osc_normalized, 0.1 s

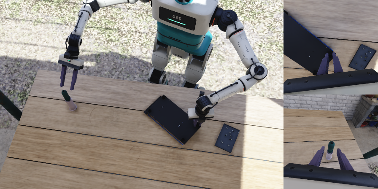R 651 -424 211, 71 5 -70, 7 -100 0, 52. L 496 297 80, 1 0 -100, -51 86 0, 16. Base. Camera 1160 348 1661, -39 -23 -89, -44 90 -4

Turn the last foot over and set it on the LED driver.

[0.000, 0.000, 0.000, 0.000, 0.000, 0.000, 0.19, -0.003, -0.003, -0.016, 0.000, 0.000, 0.000, 1.00, 0.000, 0.000, 0.000]
